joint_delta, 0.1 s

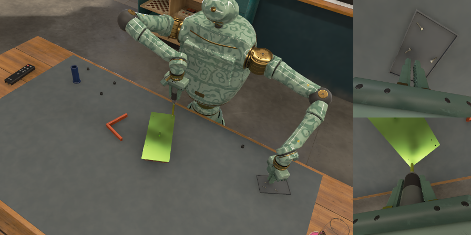R joints 125 21 -112 127 127 -79 120, 341 -58 973, -2 1 -100, 0 -100 -1, 33. L joints 83 84 -104 94 105 -70 166, 387 525 789, 0 0 -100, 72 69 1, 8. Torso joints 289. Base. Camera 1310 432 1930, -63 -30 -71, -51 85 9

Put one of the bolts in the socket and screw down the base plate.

R540483466500509547473490 L502503501503501497501501 T498
